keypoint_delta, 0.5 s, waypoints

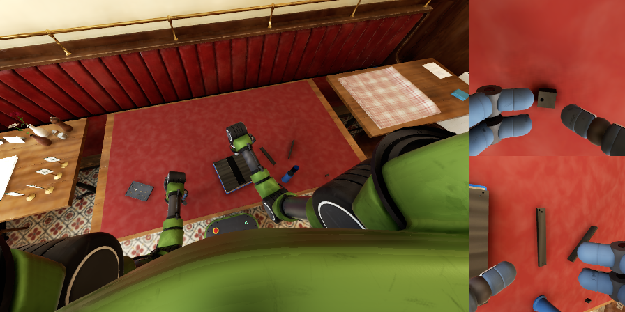R 79 778 454, 50 76 41, 59 -65 48, 47, tips 0 -32 130, 12 31 131, -12 32 131. L -317 943 175, 1 100 0, -57 0 -82, 21, tips 0 19 130, 12 -18 130, -12 -18 130. Base. Camera 1737, 0 90 45, 100 0 0

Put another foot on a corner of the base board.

R500500500497503498502497502t500500500i500500500m500499500 L494530505498499496503499504t500500500i500500500m500499500 B500500500
